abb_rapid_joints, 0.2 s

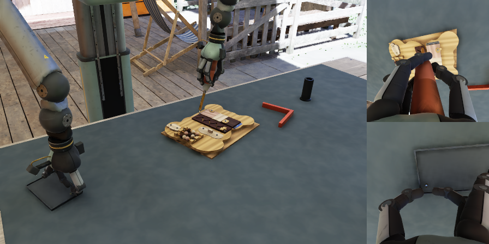R joints 77 35 -125 63 -47 8 -73, 560 -354 19, -2 -1 -100, -95 -30 2, 16, tips 0 -17 129, 23 100 132, 0 16 131, -23 103 129. L joints 78 61 -104 122 -62 -13 56, 395 233 161, 2 -18 -98, 1 98 -18, 27, tips 0 15 144, 23 0 146, 0 -30 147, -23 -1 146. Torso joints 850. Base. Camera 1332 -454 644, -74 45 -50, 52 85 0
T_ROB_R: MoveAbsJ [76.8,34.9,-125.4,63.3,-47.5,8.1,-72.6], vmax, fine, tool0;
T_ROB_R: g_MoveTo 15.5;
T_ROB_R: Set_thumb [0.0,-17.3,128.8];
T_ROB_R: Set_index [23.0,99.8,131.6];
T_ROB_R: Set_middle [0.0,15.9,130.7];
T_ROB_R: Set_ring [-23.0,102.9,128.9];
T_ROB_L: MoveAbsJ [78.3,61.1,-104.4,122.0,-61.9,-13.0,55.9], vmax, fine, tool0;
T_ROB_L: g_MoveTo 27.0;
T_ROB_L: Set_thumb [0.0,14.8,144.0];
T_ROB_L: Set_index [23.0,-0.4,145.9];
T_ROB_L: Set_middle [0.0,-29.8,146.5];
T_ROB_L: Set_ring [-23.0,-1.2,145.6];
Set_torso [850.0];
Set_base [0.0,0.0,0.0];

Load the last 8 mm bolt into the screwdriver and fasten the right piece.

T_ROB_R: g_MoveTo 15.7;
T_ROB_R: Set_thumb [0.0,-17.4,128.9];
T_ROB_R: Set_index [23.0,103.0,128.6];
T_ROB_R: Set_middle [0.0,16.0,130.6];
T_ROB_R: Set_ring [-23.0,102.4,129.4];
T_ROB_L: MoveAbsJ [78.3,61.2,-104.3,122.1,-62.0,-13.0,56.0], vmax, fine, tool0;
T_ROB_L: g_MoveTo 12.0;
T_ROB_L: Set_thumb [0.0,-2.1,136.1];
T_ROB_L: Set_index [23.0,-0.7,146.0];
T_ROB_L: Set_middle [0.0,-2.3,137.4];
T_ROB_L: Set_ring [-23.0,-1.5,145.7];
Set_base [0.1,0.0,0.0];
